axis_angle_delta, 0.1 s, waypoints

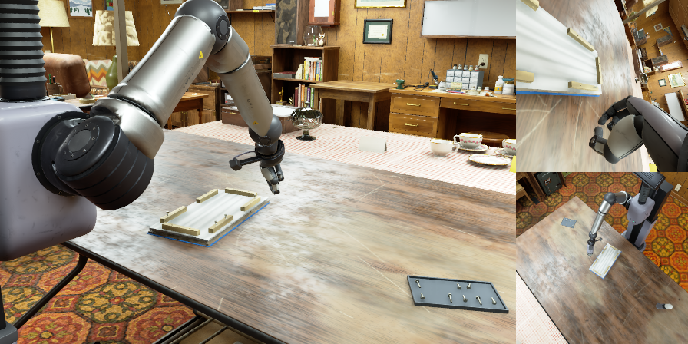R 596 -57 69, 20 -23 -95, 70 72 -3, 0, tips 14 30 90, 16 49 92, 6 36 62, -8 34 55. Base. Camera -301 -706 438, 76 59 -27, 62 -79 1

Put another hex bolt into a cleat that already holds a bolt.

position: -1.7 -4.3 0.0; rotation: 0.42 0.43 -0.79 12.6; thumb: 0.0 0.0 0.0; index: -0.1 0.0 0.0; middle: 0.0 0.0 0.0; ring: 0.0 0.0 0.0
base: 0.0 0.0 0.0
